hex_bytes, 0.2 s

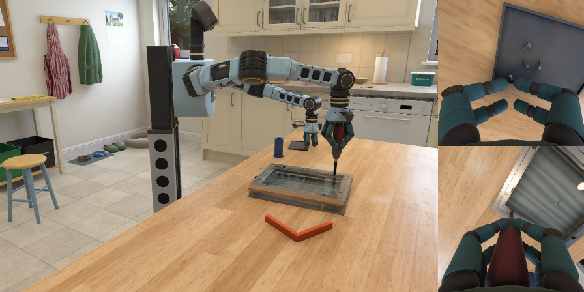R 410 327 1129, 2 100 -2, -99 2 -11, 6, tips 19 -11 129, 19 12 128, -19 10 128, -19 -11 129. L 443 479 1580, 1 100 0, 12 0 99, 7, tips 19 12 109, 19 -12 109, -19 -12 109, -19 12 109. Base. Camera 485, 0 28 96, 100 1 0

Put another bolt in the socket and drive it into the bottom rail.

80B7F7748800800800FFF8008008008008008008008008008008008007FF8008527FF803808EEB800800800800800800800800800800800800800800800
